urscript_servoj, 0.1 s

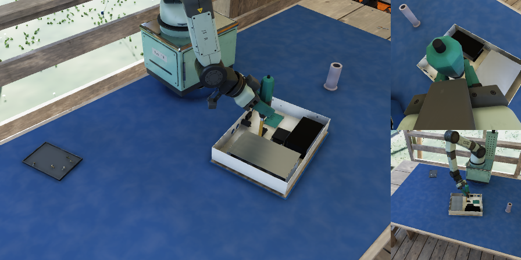R joints 42 47 15 134 -91 -37 0, 371 -40 136, 37 65 -67, 87 -50 0, 38. Camera 876 -760 830, -55 49 -68, 67 74 0
servoj([0.7276, 0.8222, 0.2621, 2.3405, -1.5936, -0.6527, -0.0019])
rq_move(151)

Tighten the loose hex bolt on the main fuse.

servoj([0.7290, 0.8202, 0.2622, 2.3413, -1.5956, -0.6550, -0.0003])
rq_move(178)
